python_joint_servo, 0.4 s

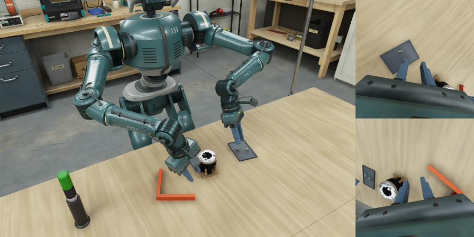R joints 74 28 -79 68 89 -72 16, 579 -118 81, 5 34 -94, 35 -89 -30, 30. L joints 78 33 -93 102 55 -81 -69, 512 127 84, 37 9 -92, 58 -80 15, 30. Torso joints 359. Base. Camera 1119 -418 721, -75 35 -56, 46 89 -5
right.servo_j([1.283, 0.494, -1.385, 1.184, 1.562, -1.263, 0.283])
right.gripper.move(0.030)
left.servo_j([1.361, 0.572, -1.621, 1.782, 0.960, -1.421, -1.201])
left.gripper.move(0.030)
torso.move(0.359)
base.move(0.000, 0.000, 0.000)

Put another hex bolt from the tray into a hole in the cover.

right.servo_j([1.280, 0.494, -1.386, 1.182, 1.561, -1.260, 0.281])
left.servo_j([1.310, 0.533, -1.611, 1.600, 1.120, -1.480, -1.203])
torso.move(0.360)
